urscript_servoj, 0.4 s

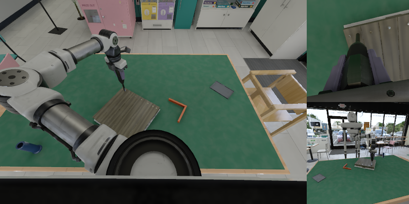R joints -67 103 101 93 78 79 9, 746 201 191, -1 1 -100, -54 -84 0, 34. Torso joints 687. Base. Camera 238 0 704, 54 0 -84, 1 -100 0
servoj([-1.1674, 1.7896, 1.7631, 1.6270, 1.3645, 1.3813, 0.1540])
rq_move(177)
set_torso([0.687])
set_base([0.000, 0.000, 0.0000])

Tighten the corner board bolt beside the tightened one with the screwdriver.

servoj([-1.1685, 1.7824, 1.7700, 1.6298, 1.3703, 1.3740, 0.1528])
rq_move(200)
